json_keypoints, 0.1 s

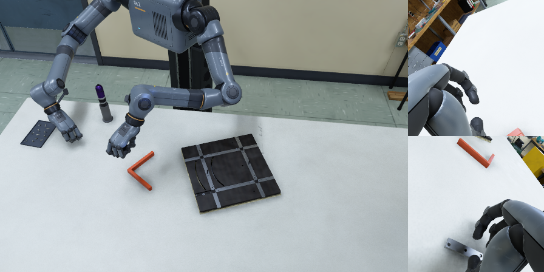R 572 -101 16, 0 0 -100, 14 99 0, 12, tips 18 26 108, 26 66 109, 6 44 75, -13 40 67. L 570 230 142, 0 0 -100, -99 16 0, 9, tips 18 -28 107, 26 -65 109, 6 -44 75, -13 -40 67. Base. Camera 1050 944 1087, -55 -41 -73, -59 81 0
{"right": {"points": [572.1, -101.5, 136.1, 570.0, -117.1, 16.1, 574.7, -85.0, 16.2], "thumb": [17.7, 25.9, 107.7], "index": [25.7, 66.3, 109.0], "middle": [5.6, 43.6, 74.6], "ring": [-13.1, 40.3, 66.6]}, "left": {"points": [569.7, 229.7, 262.5, 555.0, 232.5, 142.5, 584.0, 227.9, 142.5], "thumb": [17.6, -28.4, 107.0], "index": [25.6, -64.9, 108.7], "middle": [5.6, -43.7, 74.8], "ring": [-13.1, -40.0, 66.8]}, "base": [0.0, 0.0, 0.000]}

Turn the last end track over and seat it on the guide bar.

{"right": {"points": [572.8, -102.2, 131.0, 570.6, -118.2, 10.9, 575.5, -85.4, 11.0], "index": [26.0, 66.3, 109.0], "middle": [5.6, 43.6, 74.7], "ring": [-13.1, 40.3, 66.7]}, "left": {"points": [569.7, 229.7, 262.5, 555.1, 232.4, 142.6, 583.8, 227.9, 142.5], "thumb": [17.6, -28.3, 107.4], "index": [25.5, -64.8, 109.4], "middle": [5.6, -43.7, 75.4], "ring": [-13.1, -40.0, 66.9]}}
